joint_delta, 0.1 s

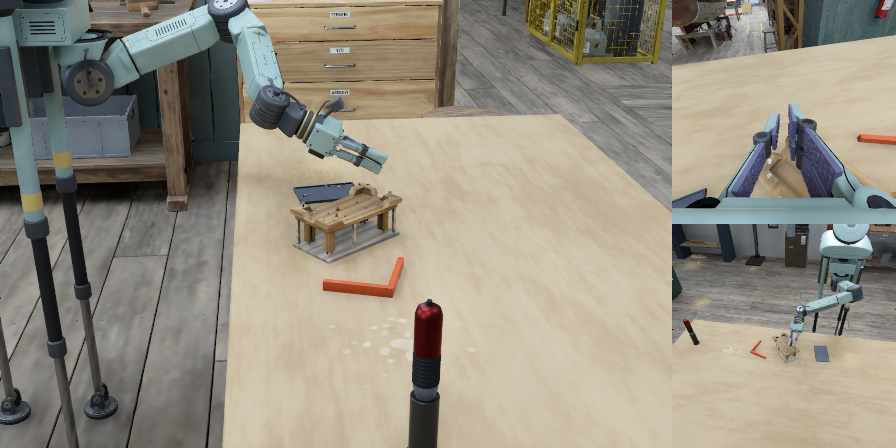R joints -19 111 108 105 142 66 -99, 868 -277 158, 89 -10 -44, -15 -99 -7, 11. Torso joints 613. Base. Camera 704 -1945 760, 4 91 -41, 100 -5 0

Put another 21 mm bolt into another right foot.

R364476435531407306733500 T499 B500500500
